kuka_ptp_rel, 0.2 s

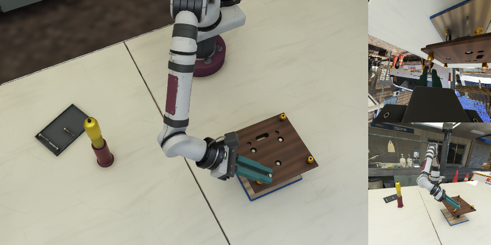R joints 34 49 89 46 82 22, 496 -79 159, 49 73 -47, -83 56 0, 11. Camera 719 -395 1005, -45 21 -87, 43 90 0

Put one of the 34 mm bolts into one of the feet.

PTP_REL {A1 0.62, A2 1.13, A3 -0.34, A4 0.45, A5 2.03, A6 -1.92}
GRIP(0.0)
